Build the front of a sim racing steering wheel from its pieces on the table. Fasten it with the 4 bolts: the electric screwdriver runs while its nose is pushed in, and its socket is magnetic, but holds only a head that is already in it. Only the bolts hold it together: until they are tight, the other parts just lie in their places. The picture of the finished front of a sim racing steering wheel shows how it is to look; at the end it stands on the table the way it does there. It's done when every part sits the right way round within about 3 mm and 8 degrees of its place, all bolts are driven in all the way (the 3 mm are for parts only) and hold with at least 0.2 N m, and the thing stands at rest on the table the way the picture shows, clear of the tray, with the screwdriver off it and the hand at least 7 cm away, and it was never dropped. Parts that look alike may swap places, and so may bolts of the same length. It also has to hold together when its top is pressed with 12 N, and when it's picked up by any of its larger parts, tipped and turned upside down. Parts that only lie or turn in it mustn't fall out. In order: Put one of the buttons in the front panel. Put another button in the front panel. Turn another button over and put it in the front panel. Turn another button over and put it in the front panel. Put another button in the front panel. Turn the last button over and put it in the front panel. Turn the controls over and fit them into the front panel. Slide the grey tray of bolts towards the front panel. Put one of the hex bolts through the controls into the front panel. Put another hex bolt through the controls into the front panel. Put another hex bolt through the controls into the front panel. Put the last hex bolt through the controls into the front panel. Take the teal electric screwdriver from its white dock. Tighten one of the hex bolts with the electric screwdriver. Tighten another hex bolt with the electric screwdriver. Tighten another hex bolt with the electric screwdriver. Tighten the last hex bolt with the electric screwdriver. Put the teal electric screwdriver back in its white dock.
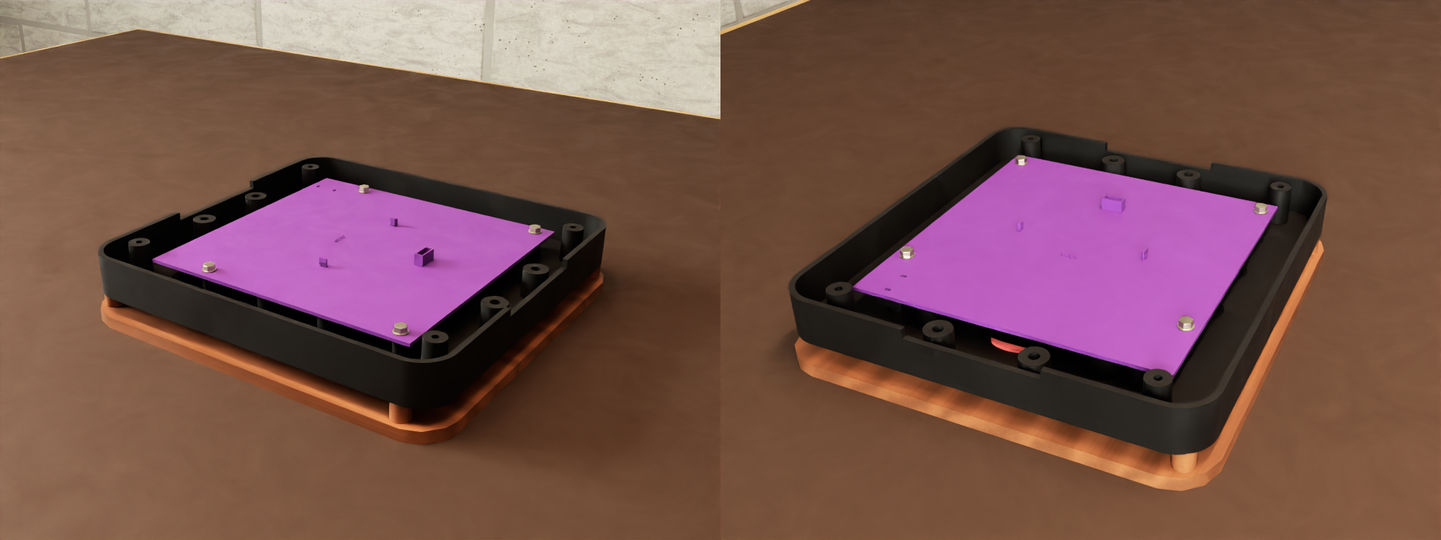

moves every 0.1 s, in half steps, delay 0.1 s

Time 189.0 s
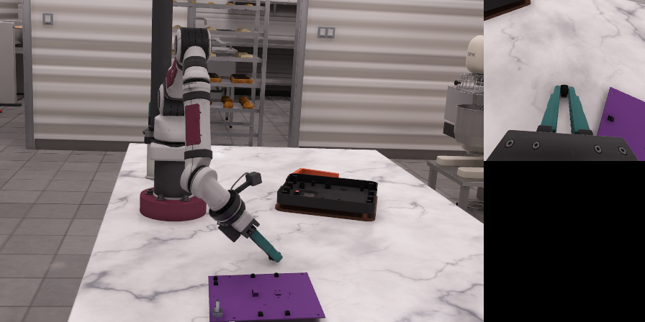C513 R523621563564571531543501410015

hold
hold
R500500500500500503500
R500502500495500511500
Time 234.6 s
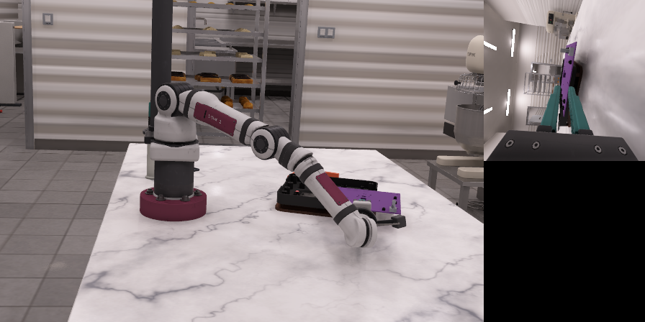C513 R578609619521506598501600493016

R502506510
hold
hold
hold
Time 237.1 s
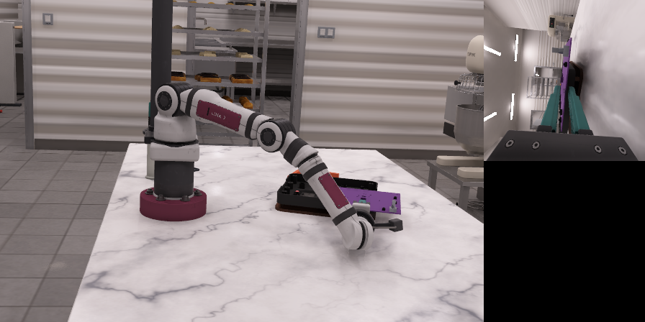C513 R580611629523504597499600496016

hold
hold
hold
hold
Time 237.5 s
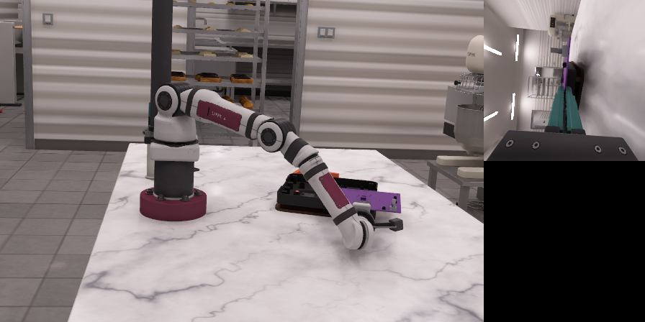C513 R580611630523503597499600497003

hold
hold
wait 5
R500490500
R500468500
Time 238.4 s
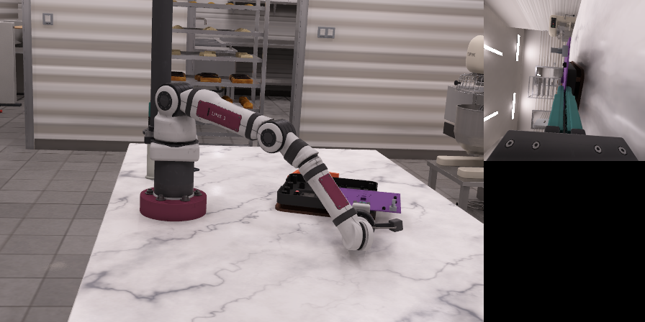C513 R580611630523503597499600497003

R500440500496500498500
R500420500497500492500
R500410500498498484500
R500410500497496475500
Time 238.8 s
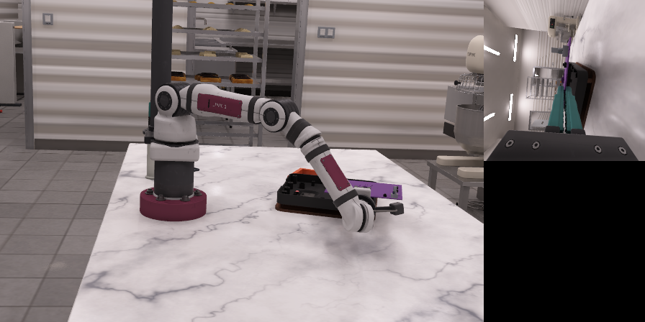C513 R580600630524506597501600494002

R502420499495496472500
R502434499496498473500
R500456500495498465500
R500478500490496444500
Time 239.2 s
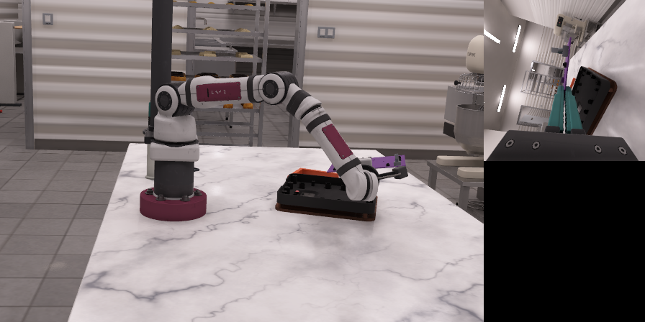C513 R580584630523506597518598490003

R500494500482494419500
R500498500478494403500
R500498500477494394500
R500500500477494391500
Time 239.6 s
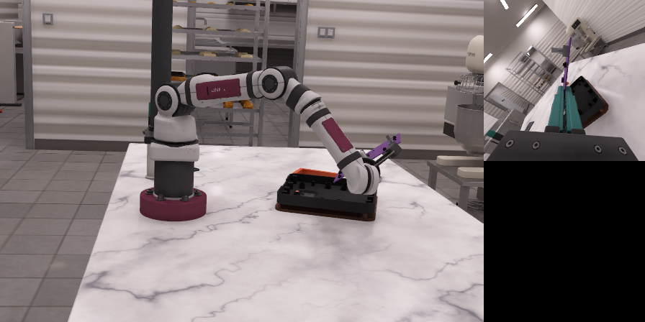C513 R580581630523505597566573481003

R498500501476494390500
R500500500474494391500
R500500500474494391500
R500500500474494391500
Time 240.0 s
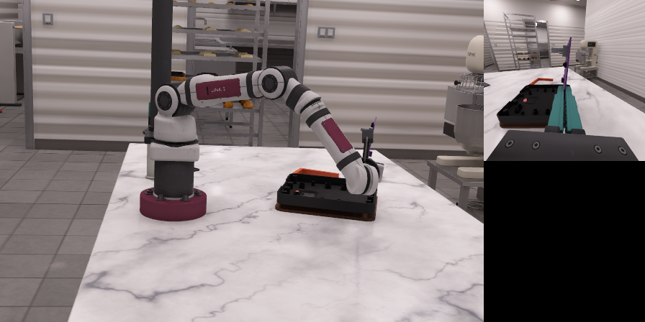C513 R580581630523506597597500477003

R500498500476494390500
R500498500474494391500
R498500501476494397500
R498500501479494407500
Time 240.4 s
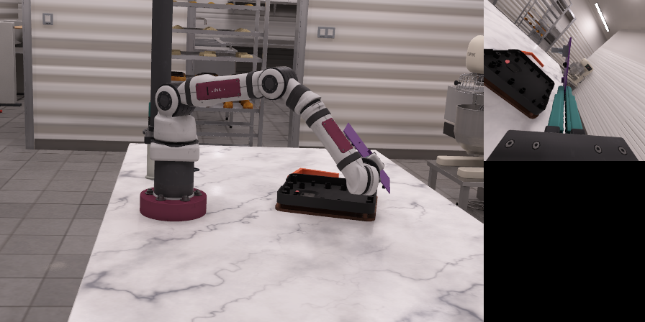C513 R580581630523506597568427488003

R497506502483500431500
R493520505490510461500
R487536506493518480500
R483550507491526484500
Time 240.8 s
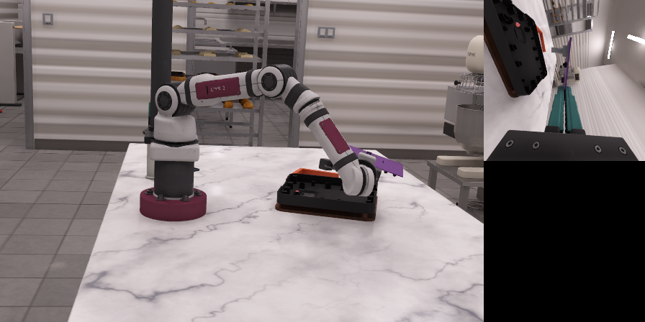C513 R579583630527506596524403499003

R479560508490530482500
R477562506490530482500
R480558507491526484500
R485554506492524486500
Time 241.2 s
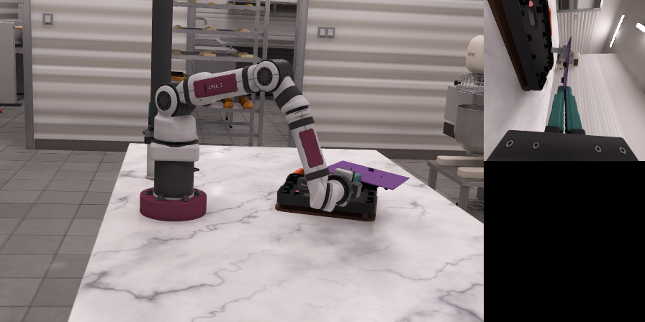C513 R575595632548506588511401501003

R488546504496518491500
R492532503
R498518501
hold
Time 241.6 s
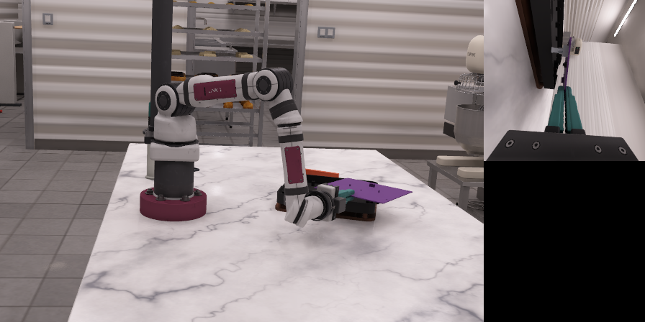C513 R573604633559505580504400504003

R500500500499500498500
hold
hold
hold
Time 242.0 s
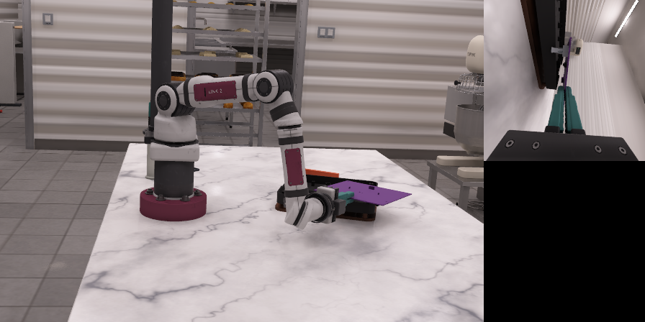C513 R573605633559506580504400505003

hold
R500500500502500499500
hold
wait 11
R500504500
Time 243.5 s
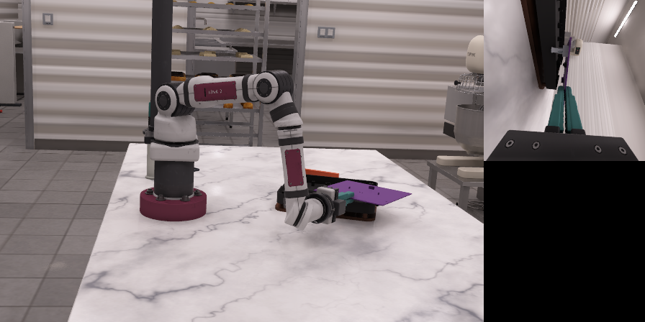C513 R573605633559505580503400504003

R501512502
R501518502
R500520500
R500518500500502500500
